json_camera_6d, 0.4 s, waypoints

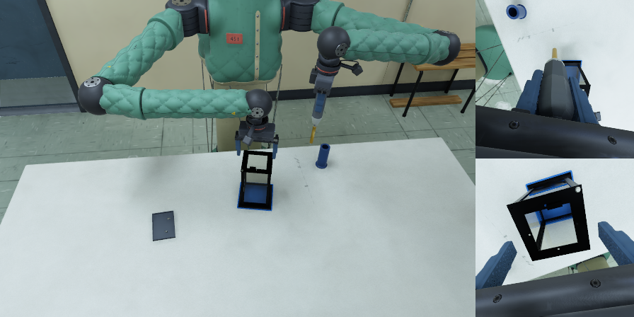R 63 -19 1243, 2 69 73, -99 -9 12, 109. L 259 -170 1163, -2 71 70, -33 66 -68, 32. Base. Camera 1114, -1 -70 -72
{"right": {"position": [0.063, -0.019, 1.243], "rotation": [-0.148, 0.721, -0.677, -0.989, -0.094, 0.116], "gripper": 0.109}, "left": {"position": [0.259, -0.170, 1.163], "rotation": [0.945, 0.243, -0.218, -0.325, 0.659, -0.678], "gripper": 0.032}, "base": [0.000, 0.000, 0.000]}

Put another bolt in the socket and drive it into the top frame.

{"right": {"position": [0.068, -0.020, 1.245], "rotation": [-0.115, 0.714, -0.691, -0.993, -0.083, 0.080], "gripper": 0.109}, "left": {"position": [0.265, -0.173, 1.162], "rotation": [0.945, 0.231, -0.230, -0.326, 0.672, -0.665], "gripper": 0.018}, "base": [0.000, 0.000, 0.000]}
